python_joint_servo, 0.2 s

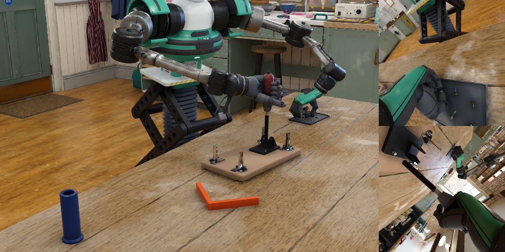R joints 89 50 -96 76 -6 39 -14, 671 -130 201, 86 50 -11, -51 83 -23, 0, tips 35 62 103, 20 36 70, 5 35 71, -9 30 67, -21 28 66. L joints 69 56 -80 84 110 -88 -108, 413 261 1, -5 4 -100, 67 74 0, 4, tips 17 -33 106, 18 -60 108, 6 -43 74, -10 -40 66, -21 -39 59. Torso joints 227. Base. Camera 1634 -1264 594, -75 59 -31, 62 78 -1
right.servo_j([1.547, 0.868, -1.675, 1.320, -0.101, 0.686, -0.252])
right.gripper.move(0.000)
right.move_thumb(0.035, 0.062, 0.103)
right.move_index(0.020, 0.036, 0.070)
right.move_middle(0.005, 0.035, 0.071)
right.move_ring(-0.009, 0.030, 0.067)
right.move_little(-0.021, 0.028, 0.066)
left.servo_j([1.197, 0.976, -1.395, 1.470, 1.923, -1.532, -1.886])
left.gripper.move(0.004)
left.move_thumb(0.017, -0.033, 0.106)
left.move_index(0.018, -0.060, 0.108)
left.move_middle(0.006, -0.043, 0.074)
left.move_ring(-0.010, -0.040, 0.066)
left.move_little(-0.021, -0.039, 0.059)
torso.move(0.227)
base.move(0.000, 0.000, 0.000)

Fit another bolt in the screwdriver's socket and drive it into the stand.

right.servo_j([1.553, 0.869, -1.680, 1.322, -0.104, 0.685, -0.243])
right.move_thumb(0.034, 0.065, 0.102)
right.move_index(0.021, 0.044, 0.058)
right.move_middle(0.005, 0.043, 0.056)
right.move_ring(-0.010, 0.040, 0.050)
right.move_little(-0.021, 0.039, 0.047)
left.servo_j([1.195, 0.974, -1.395, 1.466, 1.921, -1.530, -1.888])
left.move_index(0.018, -0.060, 0.107)
